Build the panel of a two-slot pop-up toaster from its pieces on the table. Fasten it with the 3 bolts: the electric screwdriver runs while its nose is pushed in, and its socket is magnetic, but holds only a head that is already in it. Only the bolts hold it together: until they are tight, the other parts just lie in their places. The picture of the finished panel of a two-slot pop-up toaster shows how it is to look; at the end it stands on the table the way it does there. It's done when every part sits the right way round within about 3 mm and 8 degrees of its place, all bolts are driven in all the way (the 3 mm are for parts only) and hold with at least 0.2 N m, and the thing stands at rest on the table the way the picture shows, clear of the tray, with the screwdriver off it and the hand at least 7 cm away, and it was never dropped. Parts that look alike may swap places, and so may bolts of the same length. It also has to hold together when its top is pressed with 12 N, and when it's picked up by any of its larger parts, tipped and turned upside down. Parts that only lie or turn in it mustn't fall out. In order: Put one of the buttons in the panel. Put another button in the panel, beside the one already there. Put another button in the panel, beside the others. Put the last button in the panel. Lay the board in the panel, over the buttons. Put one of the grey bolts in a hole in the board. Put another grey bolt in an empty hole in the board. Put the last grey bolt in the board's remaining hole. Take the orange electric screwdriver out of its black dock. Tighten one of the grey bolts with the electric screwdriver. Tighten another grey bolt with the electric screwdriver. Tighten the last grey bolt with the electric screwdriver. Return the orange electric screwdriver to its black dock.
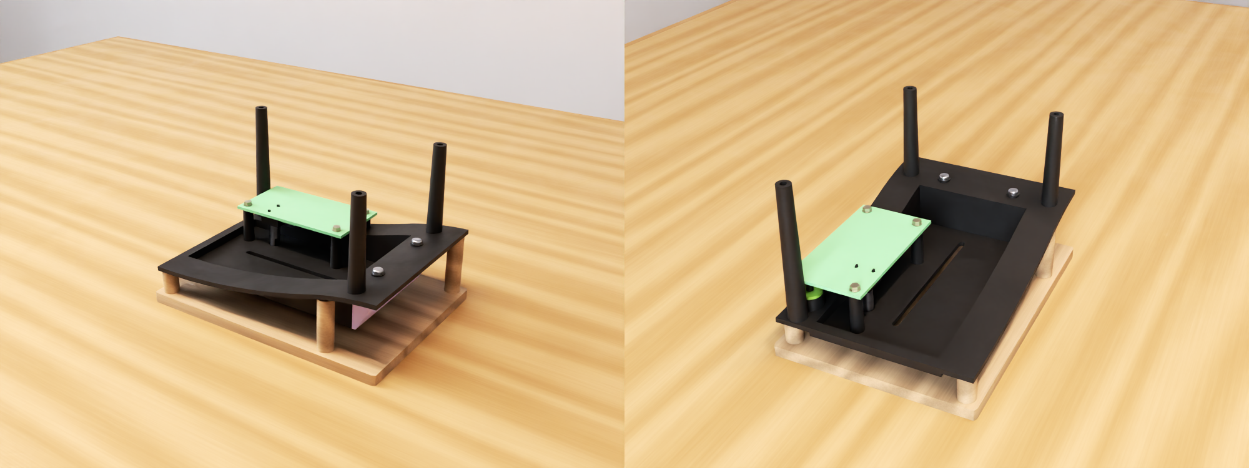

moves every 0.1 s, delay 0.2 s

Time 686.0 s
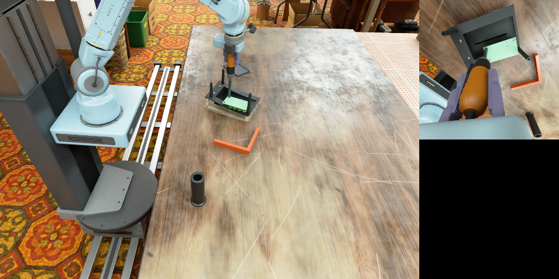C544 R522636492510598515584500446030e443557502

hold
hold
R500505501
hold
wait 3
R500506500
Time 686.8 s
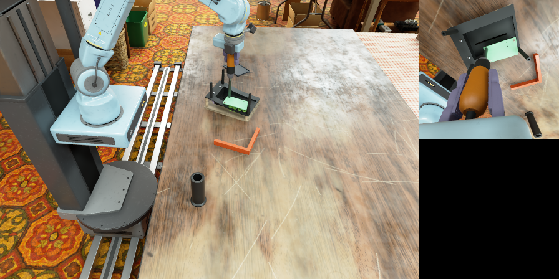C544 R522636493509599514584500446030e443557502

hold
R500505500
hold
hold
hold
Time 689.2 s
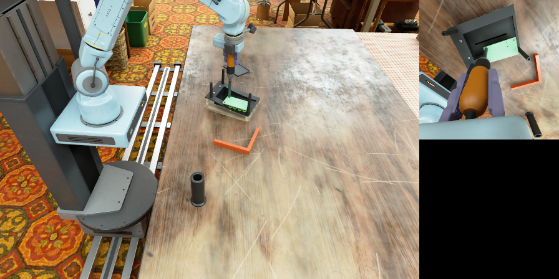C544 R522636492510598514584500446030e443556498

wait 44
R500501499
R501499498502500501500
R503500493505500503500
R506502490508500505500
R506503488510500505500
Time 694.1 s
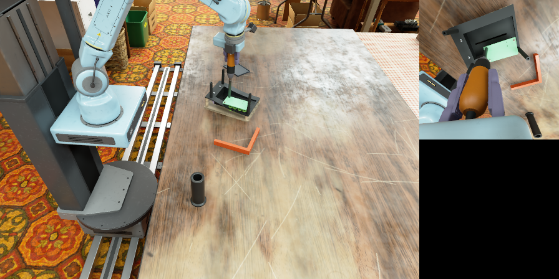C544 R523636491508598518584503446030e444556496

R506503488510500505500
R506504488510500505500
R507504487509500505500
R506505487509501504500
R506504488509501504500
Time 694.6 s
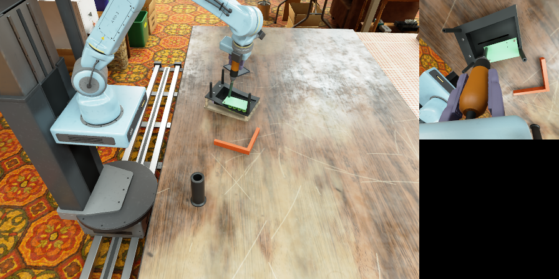C544 R526637484498593536583521449030e454562488

R506502489508500503500
R506497490506500503500
R506487492
R508478496498500498500
R517476502488500493500
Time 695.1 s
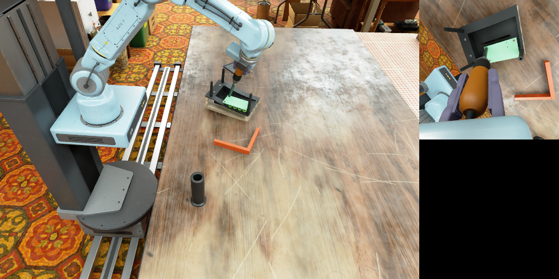C544 R530636479492588547581533452030e460567480

R525480508479500489500
R525489510478500489500
R518497506481500490500
R508506501489500494500
R499509499
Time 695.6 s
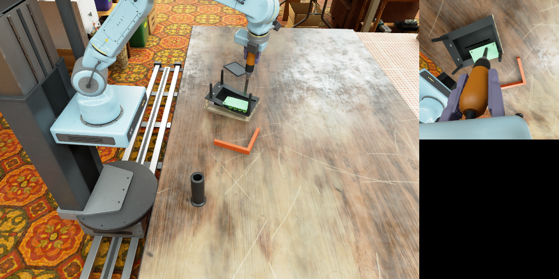C544 R540629481508598518584503446030e458565491

R498507497
hold
hold
hold
hold
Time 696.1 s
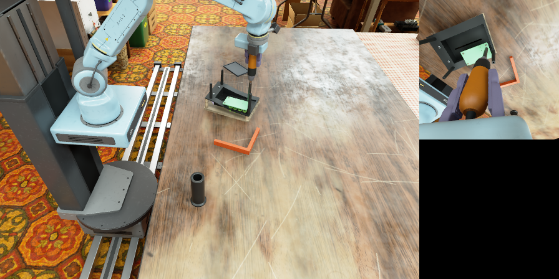C544 R540631481510598515584500446030e458565492

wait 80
R500500501
R501501502
R501502503
R502502503
R501503503
R501503502
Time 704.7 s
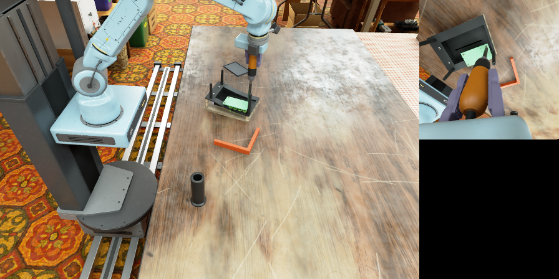C544 R541632482510598515584500446030e458566493

R500503501
R500502500
R500502500
R500502500
R500503500
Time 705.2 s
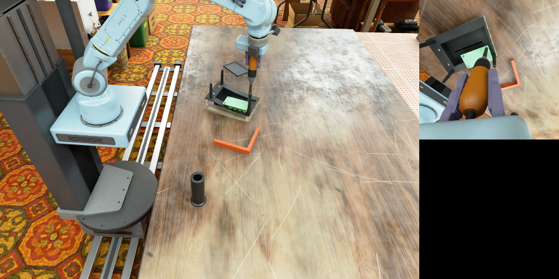C544 R541634483510598515584500446030e458566493

R500499500
hold
hold
hold
hold
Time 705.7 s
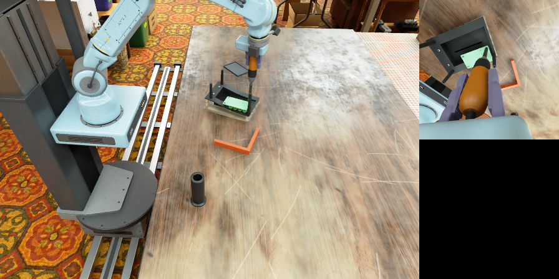C544 R541634483510598515584500446030e459566493

hold
hold
hold
hold
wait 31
R500500500
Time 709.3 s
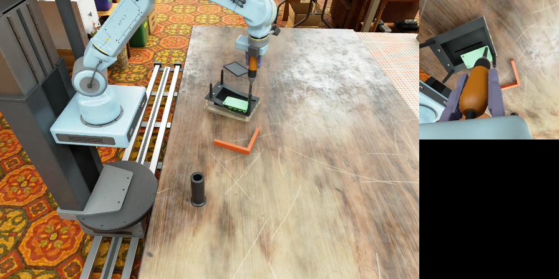C544 R541634483510598515584500446030e459566493

hold
R501500499
hold
hold
hold
hold
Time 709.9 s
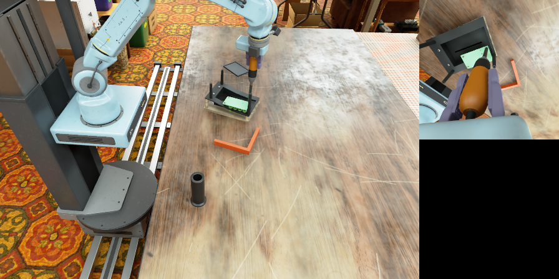C544 R541634483509598515584500446030e459567493

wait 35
R500501500
R501503500
R501504500
R501505500
hold
R501504500
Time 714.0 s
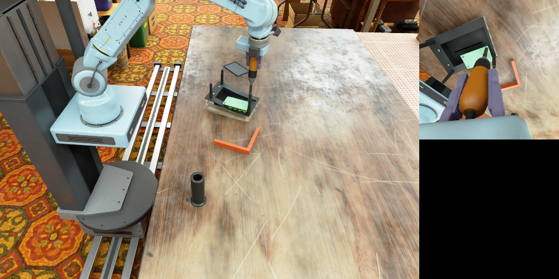C544 R541635483509598515584500446030e459567493

R501505500
R500504500
R500504500
hold
R500505500
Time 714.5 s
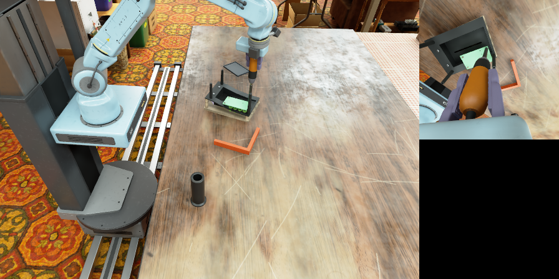C544 R541635483509598515585500447030e459567493

hold
hold
R501505500
hold
R501505500
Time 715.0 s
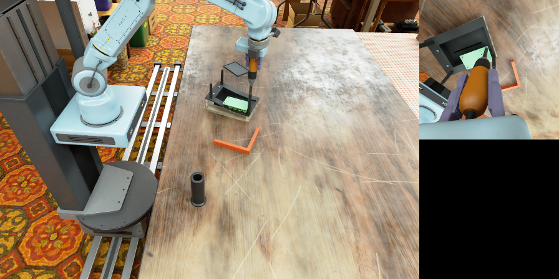C544 R541636483509598515585500447030e459567493

hold
hold
R500505500
hold
hold
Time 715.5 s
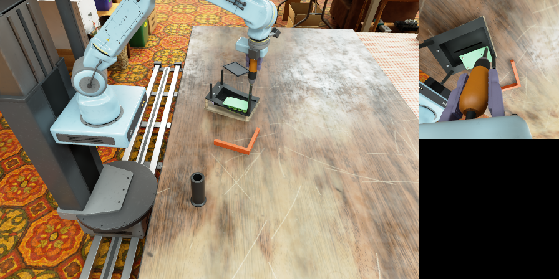C544 R541636483509598515585500447030e459567493

R501505500
hold
hold
R501505500
hold
